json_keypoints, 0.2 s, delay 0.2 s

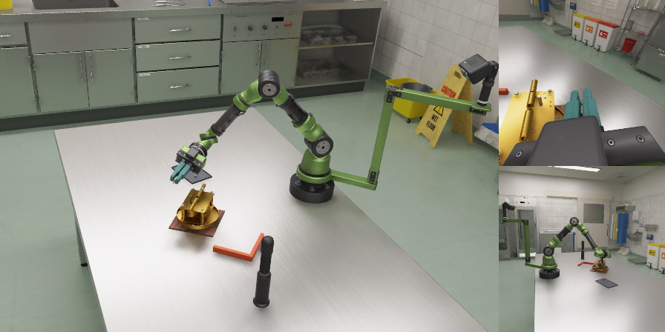R 362 -394 146, 95 -11 -29, -1 -95 32, 8. Camera 1715 333 1079, -82 -28 -50, -36 93 7
{"arm": {"points": [247.5, -380.6, 180.5, 361.7, -380.4, 141.0, 361.4, -407.3, 150.1]}}

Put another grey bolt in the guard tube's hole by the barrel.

{"arm": {"points": [252.5, -340.8, 169.4, 364.5, -304.7, 142.5, 369.9, -330.3, 143.1]}}
